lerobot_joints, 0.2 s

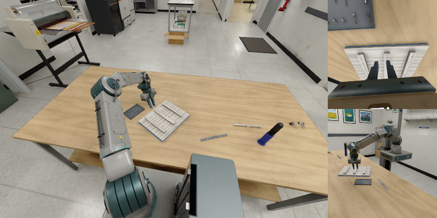R joints 55 69 -45 67 28 70 115, 142 -596 86, -29 17 -94, -49 -87 -1, 22. Torso joints 533. Base. Head -80 47. Camera -62 71 785, 12 -67 -73, -98 -17 0
{"j1.pos": 54.9, "j2.pos": 68.8, "j3.pos": -45.1, "j4.pos": 66.9, "j5.pos": 28.1, "j6.pos": 69.5, "j7.pos": 115.3, "grip.pos": 20, "t1.pos": 533.3, "forward.pos": 0.0, "left.pos": 0.0, "turn_left.pos": 0.0, "pan.pos": -80.0, "tilt.pos": 46.8}

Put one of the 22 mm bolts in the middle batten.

{"j1.pos": 55.0, "j2.pos": 68.8, "j3.pos": -45.1, "j4.pos": 67.0, "j5.pos": 28.1, "j6.pos": 69.5, "j7.pos": 115.2, "grip.pos": 20, "t1.pos": 533.3, "forward.pos": 54.1, "left.pos": 0.0, "turn_left.pos": 0.0, "pan.pos": -79.9, "tilt.pos": 46.8}
